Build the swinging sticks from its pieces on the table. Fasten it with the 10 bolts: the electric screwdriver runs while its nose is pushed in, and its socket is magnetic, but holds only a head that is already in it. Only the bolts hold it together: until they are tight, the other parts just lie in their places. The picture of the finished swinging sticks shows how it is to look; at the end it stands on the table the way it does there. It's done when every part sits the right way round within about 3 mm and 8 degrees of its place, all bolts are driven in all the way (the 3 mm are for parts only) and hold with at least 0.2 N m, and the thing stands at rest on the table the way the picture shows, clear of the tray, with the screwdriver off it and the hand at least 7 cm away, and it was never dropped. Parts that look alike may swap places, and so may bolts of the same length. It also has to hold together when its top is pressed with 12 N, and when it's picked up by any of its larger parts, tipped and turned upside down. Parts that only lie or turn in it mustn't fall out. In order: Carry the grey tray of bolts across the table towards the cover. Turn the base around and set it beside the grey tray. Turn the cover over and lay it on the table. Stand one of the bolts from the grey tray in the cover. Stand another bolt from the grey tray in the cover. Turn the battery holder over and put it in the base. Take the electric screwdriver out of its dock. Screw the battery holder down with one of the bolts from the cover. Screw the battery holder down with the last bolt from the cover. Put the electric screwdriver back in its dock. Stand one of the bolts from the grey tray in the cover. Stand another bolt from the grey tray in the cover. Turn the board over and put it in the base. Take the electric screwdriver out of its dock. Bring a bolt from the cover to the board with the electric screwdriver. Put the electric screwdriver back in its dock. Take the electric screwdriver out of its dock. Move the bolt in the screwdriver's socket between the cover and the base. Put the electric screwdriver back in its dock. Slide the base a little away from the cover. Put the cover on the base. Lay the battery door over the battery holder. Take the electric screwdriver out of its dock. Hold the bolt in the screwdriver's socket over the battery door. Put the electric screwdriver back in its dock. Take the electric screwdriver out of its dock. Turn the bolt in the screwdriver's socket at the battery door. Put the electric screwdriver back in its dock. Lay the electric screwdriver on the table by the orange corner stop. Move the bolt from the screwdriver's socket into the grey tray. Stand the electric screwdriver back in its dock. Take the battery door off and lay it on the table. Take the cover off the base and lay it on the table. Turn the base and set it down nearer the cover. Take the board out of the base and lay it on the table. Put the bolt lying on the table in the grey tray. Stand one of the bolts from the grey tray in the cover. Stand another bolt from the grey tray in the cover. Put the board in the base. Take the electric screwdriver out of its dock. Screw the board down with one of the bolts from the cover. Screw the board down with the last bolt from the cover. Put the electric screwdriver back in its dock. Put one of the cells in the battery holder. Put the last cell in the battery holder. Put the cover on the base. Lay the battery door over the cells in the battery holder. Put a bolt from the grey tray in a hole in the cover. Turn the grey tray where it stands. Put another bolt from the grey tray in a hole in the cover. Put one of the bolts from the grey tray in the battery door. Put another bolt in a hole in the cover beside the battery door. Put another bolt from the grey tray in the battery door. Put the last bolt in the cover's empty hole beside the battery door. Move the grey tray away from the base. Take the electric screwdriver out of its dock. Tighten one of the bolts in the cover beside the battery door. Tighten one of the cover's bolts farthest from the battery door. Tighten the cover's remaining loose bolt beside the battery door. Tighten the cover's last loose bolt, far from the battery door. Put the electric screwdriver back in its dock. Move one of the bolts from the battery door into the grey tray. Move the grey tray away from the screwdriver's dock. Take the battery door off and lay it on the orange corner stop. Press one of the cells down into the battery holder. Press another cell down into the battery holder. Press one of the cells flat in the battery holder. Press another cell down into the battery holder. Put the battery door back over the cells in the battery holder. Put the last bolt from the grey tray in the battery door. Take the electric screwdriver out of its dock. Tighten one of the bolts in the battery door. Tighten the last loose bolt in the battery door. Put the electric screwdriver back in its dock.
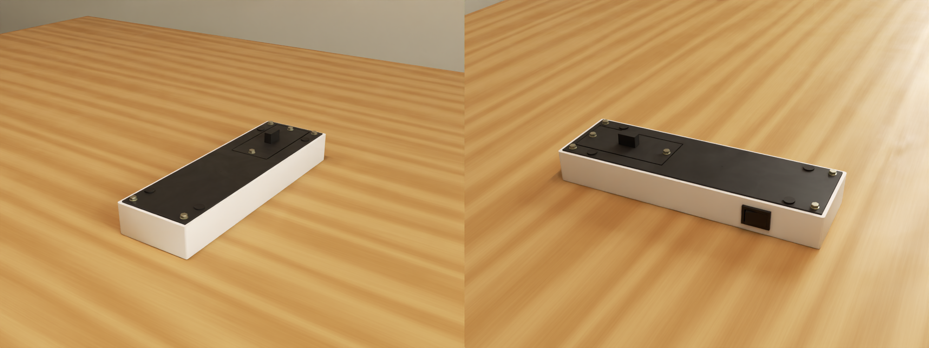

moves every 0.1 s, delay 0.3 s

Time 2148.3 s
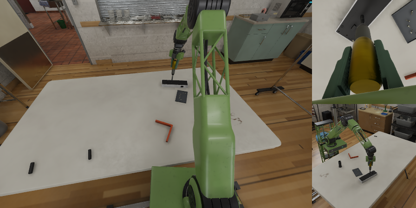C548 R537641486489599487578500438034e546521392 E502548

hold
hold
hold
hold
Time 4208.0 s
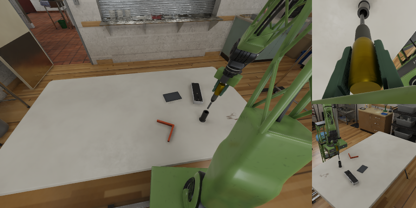C548 R587619379488599496570505428034e567468309 E502548

R502506527502474498500
R501506527503473498500
R500506528503473498500
R500505527502473498500
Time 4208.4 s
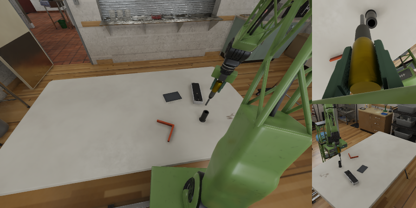C548 R587621389491600495589506455034e568471316 E502548

R499505527501472498500
R499505526501472497500
R500504527501473498500
R500504528501473498500
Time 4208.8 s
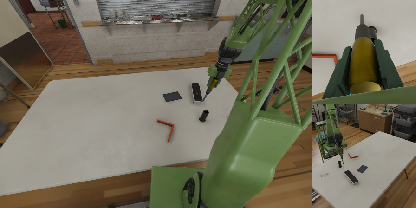C548 R588624401497600496600503496034e568474326 E502548

R500505528500473498500
R500505526500473498500
R502506526500473498500
R501507526500472498500
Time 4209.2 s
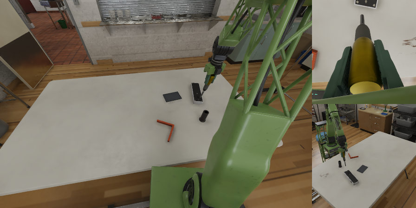C548 R587626413502600497592499538034e568479335 E502548

R499508528499472497500
R499507528499473497500
R500507528499473498500
R502506527499473498500
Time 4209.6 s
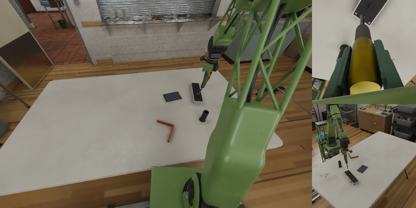C548 R588630425507600498568497573034e567483345 E502548

R501506525498475498500
R501505521498478498500
R501502516499484498500
R501500511500490499500
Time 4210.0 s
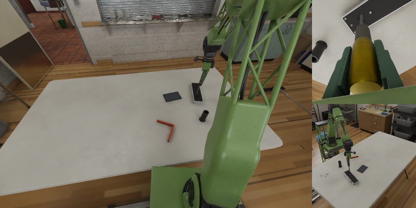C548 R588633437511599499532497595034e567489354 E502548

R500499506500495500500
R500500503500498500500
hold
hold
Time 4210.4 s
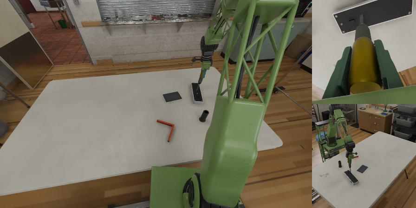C548 R589634444513599500510498599034e566493360 E502548

hold
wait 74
R498500499500500498500
R493503496502500494500
R488505493504500490500
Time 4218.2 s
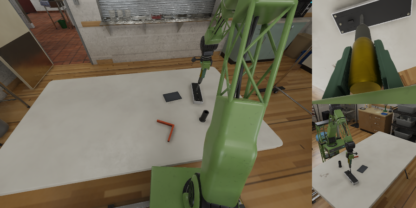C548 R588634444514599500509498600034e566493360 E502548

R485507490506499487500
R484509489506499485500
R483509490506500485500
R483507493506500486500
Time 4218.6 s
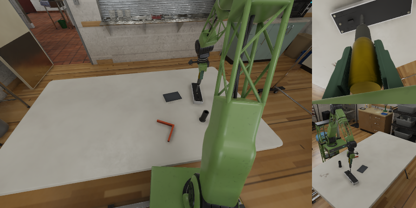C548 R585636442524597504509493599034e562492359 E502548

R487504495504500489500
R491501497503500493500
R495500498502500497500
R497499499501500498500
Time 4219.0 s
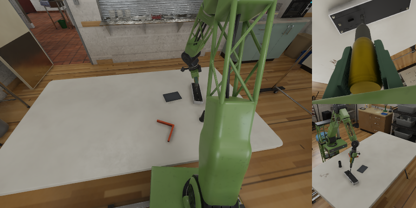C548 R578641438545589513506483598034e551491359 E502548

hold
hold
hold
hold
